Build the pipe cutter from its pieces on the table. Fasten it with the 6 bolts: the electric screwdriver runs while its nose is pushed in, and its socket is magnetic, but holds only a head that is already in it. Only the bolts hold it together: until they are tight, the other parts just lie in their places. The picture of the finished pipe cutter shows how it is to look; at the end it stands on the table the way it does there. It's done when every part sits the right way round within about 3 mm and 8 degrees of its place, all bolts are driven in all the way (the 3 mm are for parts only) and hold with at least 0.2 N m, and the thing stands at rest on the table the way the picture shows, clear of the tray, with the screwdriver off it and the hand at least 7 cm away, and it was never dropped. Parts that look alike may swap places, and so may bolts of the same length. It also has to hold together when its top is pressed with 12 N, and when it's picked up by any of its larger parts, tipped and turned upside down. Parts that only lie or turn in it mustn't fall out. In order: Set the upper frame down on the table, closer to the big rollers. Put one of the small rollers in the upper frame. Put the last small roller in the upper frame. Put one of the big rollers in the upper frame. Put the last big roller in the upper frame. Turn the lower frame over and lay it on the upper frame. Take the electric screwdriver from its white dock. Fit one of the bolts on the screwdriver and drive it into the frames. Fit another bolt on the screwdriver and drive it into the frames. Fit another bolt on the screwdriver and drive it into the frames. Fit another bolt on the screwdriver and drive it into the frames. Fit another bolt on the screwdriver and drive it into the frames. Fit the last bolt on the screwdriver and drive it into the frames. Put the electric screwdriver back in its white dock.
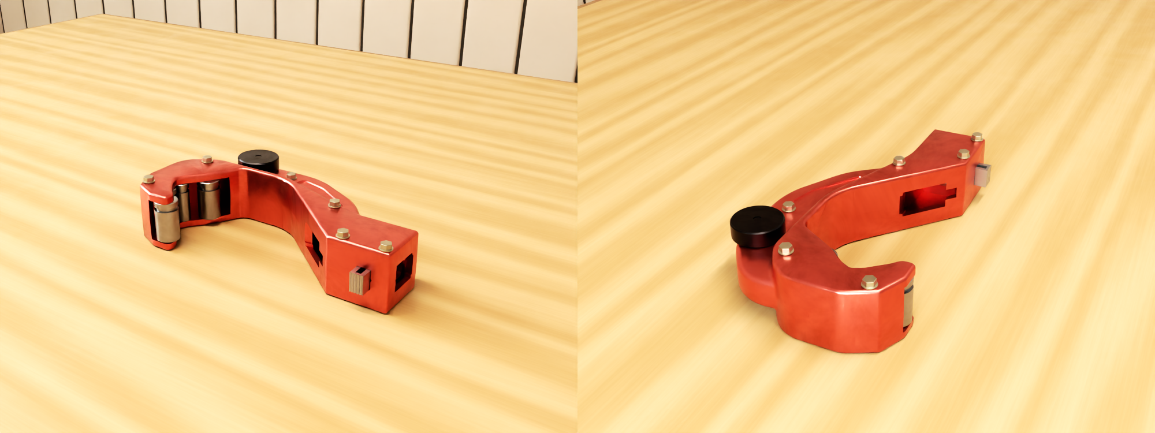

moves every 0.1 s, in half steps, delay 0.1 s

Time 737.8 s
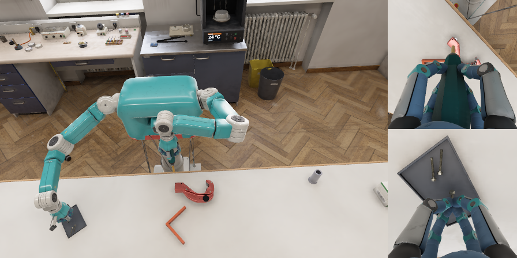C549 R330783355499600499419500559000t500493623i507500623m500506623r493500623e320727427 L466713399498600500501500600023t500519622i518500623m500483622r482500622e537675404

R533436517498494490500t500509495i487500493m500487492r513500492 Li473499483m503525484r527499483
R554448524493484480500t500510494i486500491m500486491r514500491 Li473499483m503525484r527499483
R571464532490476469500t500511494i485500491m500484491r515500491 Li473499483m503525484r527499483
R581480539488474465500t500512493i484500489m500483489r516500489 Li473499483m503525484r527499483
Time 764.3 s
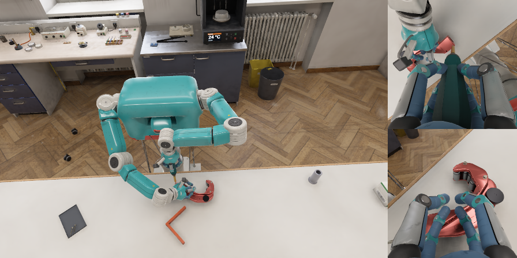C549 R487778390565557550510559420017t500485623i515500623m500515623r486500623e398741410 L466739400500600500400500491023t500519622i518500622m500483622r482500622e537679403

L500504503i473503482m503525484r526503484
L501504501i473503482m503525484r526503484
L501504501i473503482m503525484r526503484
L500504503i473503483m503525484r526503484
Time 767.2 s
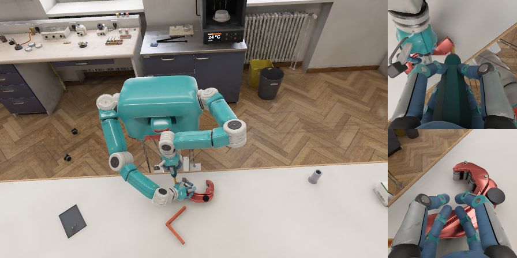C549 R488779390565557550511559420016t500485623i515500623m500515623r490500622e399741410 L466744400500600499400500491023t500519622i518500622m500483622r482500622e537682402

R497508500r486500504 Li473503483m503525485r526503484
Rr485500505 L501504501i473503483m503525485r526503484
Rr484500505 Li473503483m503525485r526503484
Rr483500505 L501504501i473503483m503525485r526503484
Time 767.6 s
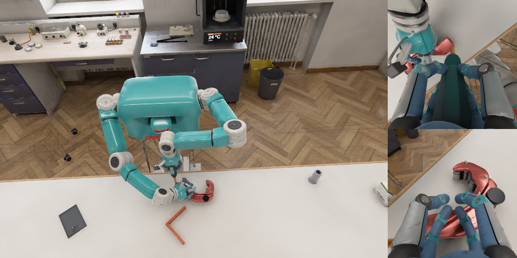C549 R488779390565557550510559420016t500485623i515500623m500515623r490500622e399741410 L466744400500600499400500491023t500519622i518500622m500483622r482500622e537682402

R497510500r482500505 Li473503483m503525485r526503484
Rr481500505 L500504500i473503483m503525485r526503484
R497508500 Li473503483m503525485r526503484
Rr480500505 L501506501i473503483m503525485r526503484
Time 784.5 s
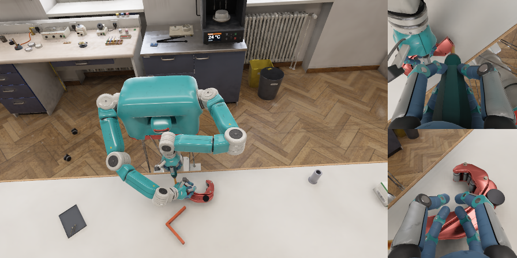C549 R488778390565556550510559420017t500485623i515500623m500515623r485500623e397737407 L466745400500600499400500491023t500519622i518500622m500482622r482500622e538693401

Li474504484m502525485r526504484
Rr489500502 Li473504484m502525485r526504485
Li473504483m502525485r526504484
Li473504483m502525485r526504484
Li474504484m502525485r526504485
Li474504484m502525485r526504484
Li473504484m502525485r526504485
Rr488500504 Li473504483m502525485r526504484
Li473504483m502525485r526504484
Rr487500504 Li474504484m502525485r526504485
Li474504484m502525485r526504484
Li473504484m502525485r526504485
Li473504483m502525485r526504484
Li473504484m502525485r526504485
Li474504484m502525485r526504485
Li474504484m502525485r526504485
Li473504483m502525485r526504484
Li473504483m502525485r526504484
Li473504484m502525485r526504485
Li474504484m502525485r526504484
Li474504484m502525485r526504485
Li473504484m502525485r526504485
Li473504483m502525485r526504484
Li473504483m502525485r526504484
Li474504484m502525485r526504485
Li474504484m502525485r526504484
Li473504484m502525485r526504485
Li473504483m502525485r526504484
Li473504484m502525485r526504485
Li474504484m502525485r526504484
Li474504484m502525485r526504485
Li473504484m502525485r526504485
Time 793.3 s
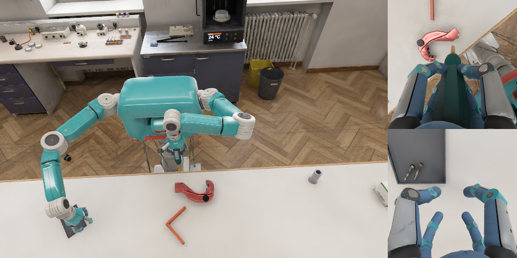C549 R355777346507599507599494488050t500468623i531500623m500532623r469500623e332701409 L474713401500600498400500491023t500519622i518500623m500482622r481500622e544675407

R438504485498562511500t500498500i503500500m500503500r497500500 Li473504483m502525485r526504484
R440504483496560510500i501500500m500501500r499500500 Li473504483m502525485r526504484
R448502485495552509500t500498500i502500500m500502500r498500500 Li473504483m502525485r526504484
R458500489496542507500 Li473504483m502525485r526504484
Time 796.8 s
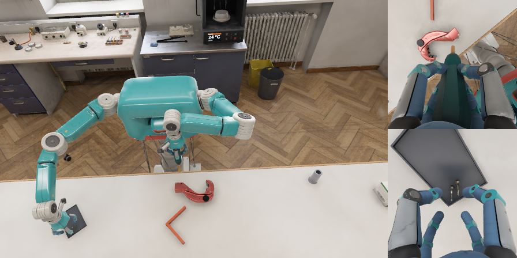C549 R336782342499600501574501433042t500473623i528500623m500528623r472500623e331703409 L474713400500600498400500491023t500519622i518500623m500482622r481500622e544675407

R498522514t500512500i487500500m500487500r513500500 Li473504483m502525485r526504484
R499524510t500511500i488500500m500487500r512500500 Li473504483m502525485r526504484
R500524506t500504498i493500497m500493497r507500497 Li473504483m502525484r526504484
R500520503t500509496i486500493m500486493r514500493 Li473504483m502525484r526504484
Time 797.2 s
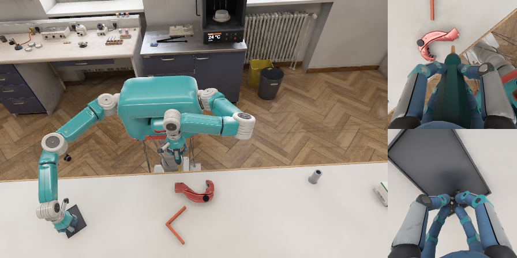C549 R336787344499600501574501433013t500487623i514500624m500514624r486500624e330705411 L474713400500600498400500491023t500519622i518500623m500482622r481500622e544675407

Rt500514493i480500488m500480488r520500488 Li473504483m502525484r526504484
Rt500514493i481500489m500482489r519500489 Li473504483m502525485r526504484
Ri485500491m500485491r514500491 Li473504483m502525485r526504484
Li473504483m502525484r526504484
Li473504483m502525484r526504484
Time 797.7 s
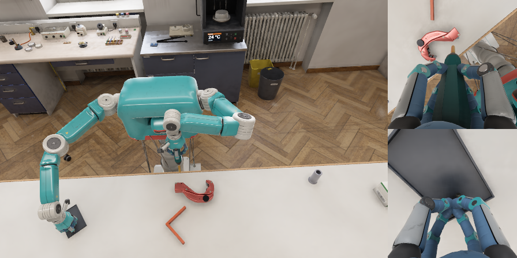C549 R336789344499600501574501433000t500493621i506500620m500506620r494500619e331707410 L474713400500600498400500491023t500519622i518500623m500482622r481500622e544675407

Li473504483m502525484r526504484
Li473504483m502525485r526504484
R500498500 Li473504483m502525485r526504484
R500500500 Li473504483m502525484r526504483
R500502503 Li473504483m502525484r526504483
R500502503 Li473504483m502525484r526504484
R500502503t500509495i487500492r513500492 Li473504483m502525484r526504484
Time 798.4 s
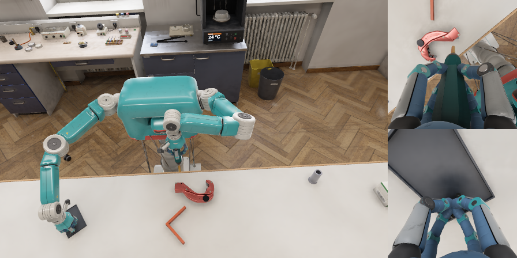C549 R336790344499600501574501433000t500493621i506500620m500506620r494500619e331707410 L474713400500600498400500491023t500519622i518500623m500482622r482500622e544675407

R499496501t500508495i488500493m500487492r512500493 Li473504483m502525484r526504484
R499496501t500504498i494500497m500493496r506500497 Li473504483m502525484r526504484
Rt500501499i498500499m500497499r502500499 Li473504483m502525484r526504484
Rt500502499i497500498m500496498r503500498 Li473504483m502525484r526504484
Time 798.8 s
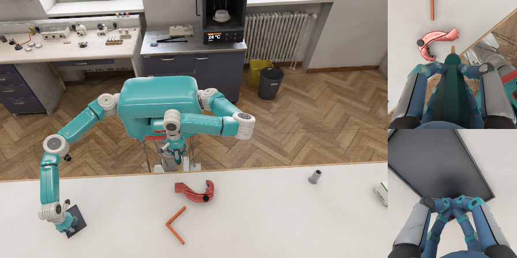C549 R336790344499600501574501433001t500493621i506500620m500507620r494500620e331707410 L474713400500600498400500491023t500519622i518500623m500482622r482500622e544675407

Rt500504498i495500497m500494497r505500497 Li473504483m502525484r526504484
Ri493500497m500492496r507500497 Li473504483m502525484r526504484
Rt500505497i492500496m500491495r508500496 Li473504483m502525484r526504484
Rt500506497i490500495m500490494r509500495 Li473504483m502525484r526504484
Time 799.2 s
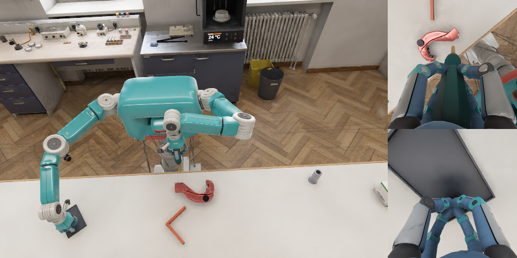C549 R336790344499600501574501433001t500493621i507500620m500507621r494500620e331707410 L474713400500600498400500491023t500519622i518500623m500482622r482500622e544675407

R499496504t500507496i489500494m500488493r510500494 Li473504483m502525484r526504484
R498496509t500507496i488500493m500487493r511500494 Li473504483m502525484r526504484
R495498514t500508495i487500492m500486492r512500493 Li473504483m502525484r526504484
R494498519t500509495i486500491m500485491r513500492 Li473504483m502525484r526504484
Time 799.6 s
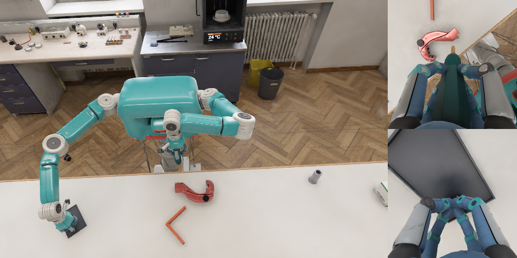C549 R336790345499600501574501433000t500494621i506500620m500507621r495500620e330707411 L474713400500600498400500491023t500519622i518500623m500482622r482500622e544675407

R491498522t500507496i489500493m500488493r510500494 Li473504483m502525484r526504484
R491498522t500504498i492500496m500492495r506500496 Li473504483m502525484r526504484
R492498520t500501500i496500499m500496498r502500499 Li473504483m502525484r526504484
R492496520r503500499 Li473504483m502525484r526504484
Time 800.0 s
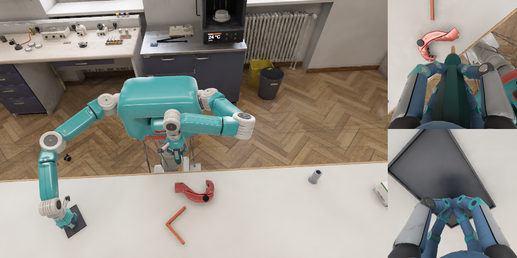C549 R334790349499600501574501433000t500494621i507500621m500507621r495500620e326705414 L474713401500600498400500491023t500519622i518500623m500482622r482500622e544675407

R492494517t500502499m500495498 Li473504482m502525484r526504484
R495490514t500498502i503500502m500502502r496500503 Li473504482m502525484r526504484
R498484509t500491501i509500501m500508501r490500502 Li473504483m502525484r526504484
R500474497t500490501i510500501m500509501r489500502 Li473504483m502525484r526504484
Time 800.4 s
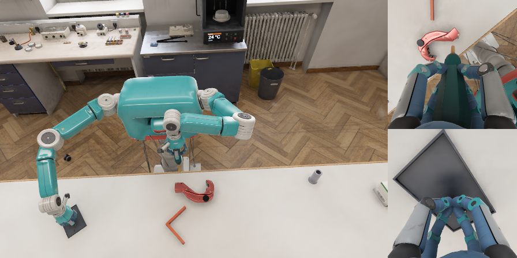C549 R333789352499600501574501433005t500491623i508500622m500509623r492500622e323704416 L474713400500600498400500491023t500519622i518500622m500482622r482500622e544675407

R501468487t500495500i506500500m500505500r494500500 Li473504483m502525484r526504484
R501462484t500490500i511500500m500511500r489500500 Li473504483m502525484r526504484
R502462486t500495500i506500500m500506500r494500500 Li473504483m502525484r526504484
R501464487t500488500i513500500m500513500r487500500 Li473504483m502525484r526504484
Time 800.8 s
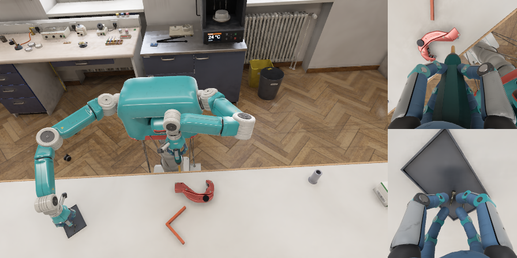C549 R333783350499600501574501433024t500481623i518500623m500518623r482500623e324701416 L474713400500600498400500491023t500519622i518500623m500482622r482500622e544675407

R501472490t500486500i515500501m500515501r485500501 Li473504483m502525484r526504484
R501484496r487500500 Li473504483m502525484r526504484
Rm500508500 Li473504483m502525484r526504484
Li473504483m502525484r526504484
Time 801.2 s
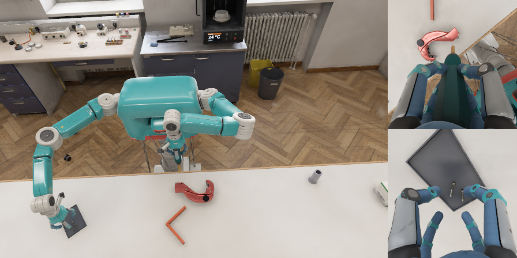C549 R333778348499600501574501433052t500467623i532500623m500532623r468500623e325699415 L474713400500600498400500491023t500519622i518500623m500482622r482500622e544675407

Li473504483m502525484r526504484
Li473504483m502525484r526504484
Li473504483m502525484r526504484
Li473504483m502525484r526504484
Li473504483m502525484r526504484
Li473504483m502525484r526504484
Li473504483m502525484r526504484
Li473504483m502525484r526504484
Li473504483m502525484r526504484
Li473504483m502525484r526504484
Li473504483m502525484r526504484
Li473504483m502525484r526504484
Li473504483m502525484r526504484
Li473504483m502525484r526504484
Li473504483m502525484r526504484
Li473504483m502525484r526504484
Li473504483m502525484r526504484
R499502501499506499500t500505500i494500500m500495500r505500500 Li473504483m502525484r526504484
R497514500499516499500 Li473504483m502525484r526504484
R497524497501524499500t500512500i487500500m500488500r512500500 Li473504483m502525484r526504484
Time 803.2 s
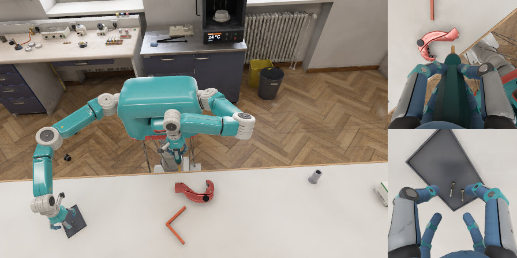C549 R333779348499600500573501432054t500466623i534500624m500534623r466500623e325699415 L474713400500600498400500491023t500519622i518500623m500482622r482500622e544675407

R498528496501528499500t500512500i487500500m500488500r512500500 Li473504483m502525484r526504484
R499528499499522499500t500512500i488500500m500488500r512500500 Li473504483m502525484r526504484
R499526501497512500500t500505500i493500499m500495500r505500500 Li473504483m502525484r526504484
R500524503t500504500m500495500r505500500 Li473504483m502525484r526504484
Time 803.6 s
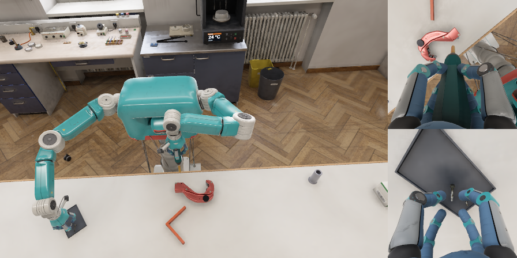C549 R333785347501600501560500420029t500479623i521500624m500522623r478500623e326704413 L474713400500600498400500491023t500519622i518500623m500482622r482500622e544675407

R500520500t500507497i489500495m500490496r510500496 Li473504483m502525484r526504484
R500514500500500500500t500514493i480500490m500480490r520500490 Li473504483m502525484r526504484
R499508501t500499500i501500500m500499500r501500500 Li473504483m502525484r526504484
R497504503t500495502i507500503m500506503 Li473504483m502525484r526504484
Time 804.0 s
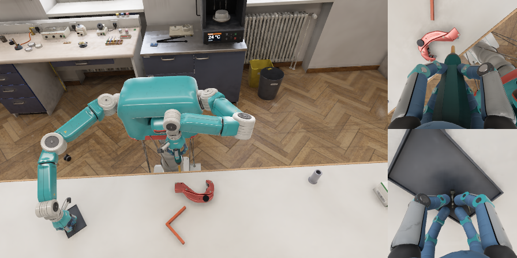C549 R332790347500600500559500419010t500488621i510500620m500511620r488500620e328707413 L474713400500600498400500491023t500519622i518500623m500482622r482500622e544675407

Rr491500505 Li473504483m502525484r526504484
Ri507500503 Li473504483m502525484r526504484
R501496501t500499501 Li473504483m502525484r526504484
Ri501500501 Li473504483m502525484r526504484
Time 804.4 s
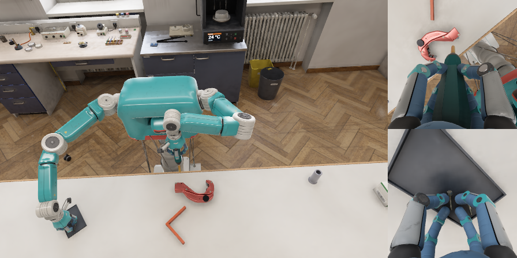C549 R332791347500600500558500419019t500484622i516500622m500516623r485500623e328707413 L474713400500600498400500491023t500519622i518500623m500482622r482500622e544675407

Li473504483m502525484r526504484
Li473504483m502525484r526504484
Li473504483m502525484r526504484
Li473504483m502525484r526504484
Rt500505500i495500500m500495500r505500500 Li473504483m502525484r526504484
R501500501 Li473504483m502525484r526504484
Rt500505500i495500500r505500500 Li473504483m502525484r526504484
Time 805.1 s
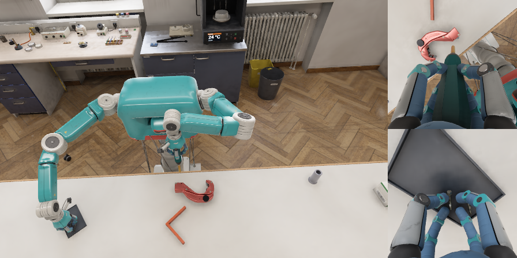C549 R332791347500600500558500419019t500484623i516500623m500516623r484500623e328707413 L474713401500600498400500491023t500519622i518500623m500482622r482500622e544675407

R501500501t500505500i494500500m500495500r505500500 Li473504483m502525484r526504484
Rt500505500i495500500m500495500r505500500 Li473504483m502525484r526504484
Rt500505500i495500500m500495500r505500500 Li473504483m502525484r526504484
Rt500501500i499500500m500494500r506500500 Li473504483m502525484r526504484
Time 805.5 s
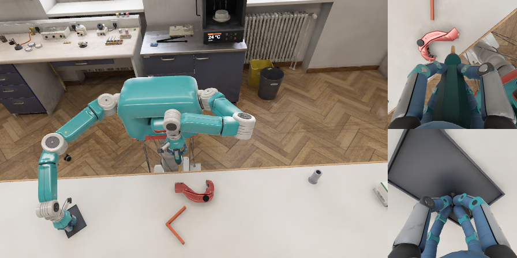C549 R333791347500600500558500419007t500490623i510500623m500511623r490500623e328707413 L474713401500600498400500491023t500519622i518500623m500482622r482500622e544675407

Rm500494500r506500500 Li473504483m502525484r526504484
Rt500503499i497500499m500498499r503500499 Li473504483m502525484r526504484
Rt500508496i488500494m500491494r509500494 Li473504483m502525484r526504484
Ri489500494 Li473504483m502525484r526504484
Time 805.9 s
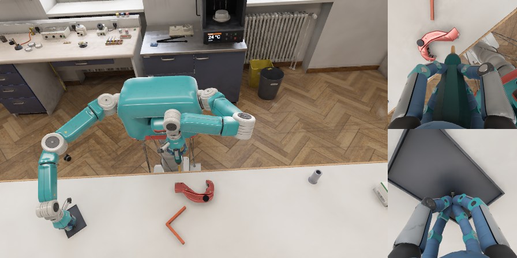C549 R333791346500600500558500419003t500491624i510500624m500507624r493500625e328707413 L474713401500600498400500491023t500519622i518500623m500482622r482500622e544675407

Li473504483m502525484r526504484
Li473504483m502525484r526504484
Li473504483m502525484r526504484
Li473504483m502525484r526504484
Li473504483m502525484r526504484
Li473504483m502525484r526504484
Li473504483m502525484r526504484
Li473504483m502525484r526504484
Li473504483m502525484r526504484
Li473504483m502525484r526504484
R500490503 Li473504483m502525484r526504484
R500474503 Li473504483m502525484r526504484
